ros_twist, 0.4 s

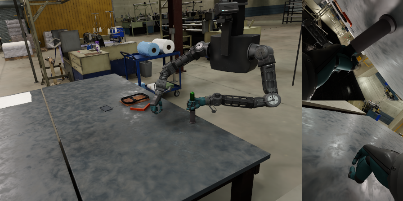R 607 -238 77, -1 18 -98, 100 6 0, 2, tips 18 35 106, 19 59 108, 6 44 74, -10 41 65. L 507 -46 141, 100 -4 -2, 4 100 5, 0, tips 35 -65 102, 20 -39 66, 6 -38 65, -10 -36 59. Base. Camera 1658 855 772, -63 -69 -36, -72 69 -8

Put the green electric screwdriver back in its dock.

right_twist: {linear: {x: 0.000, y: 0.000, z: 0.000}, angular: {x: 0.00, y: 0.00, z: 0.00}}
right_gripper: {position: 0.002}
right_thumb: {thumb_x: 0.000, thumb_y: 0.000, thumb_z: 0.000}
right_index: {index_x: 0.000, index_y: 0.000, index_z: 0.000}
right_middle: {middle_x: 0.000, middle_y: 0.000, middle_z: 0.000}
right_ring: {ring_x: 0.000, ring_y: 0.000, ring_z: 0.000}
left_twist: {linear: {x: 0.009, y: 0.003, z: -0.002}, angular: {x: 0.00, y: 0.00, z: 0.00}}
left_gripper: {position: 0.000}
left_thumb: {thumb_x: 0.000, thumb_y: 0.000, thumb_z: 0.000}
left_index: {index_x: 0.000, index_y: 0.000, index_z: 0.000}
left_middle: {middle_x: 0.000, middle_y: 0.000, middle_z: 0.000}
left_ring: {ring_x: 0.000, ring_y: 0.000, ring_z: 0.000}
cmd_vel: {linear: {x: 0.000, y: 0.000}, angular: {z: 0.000}}
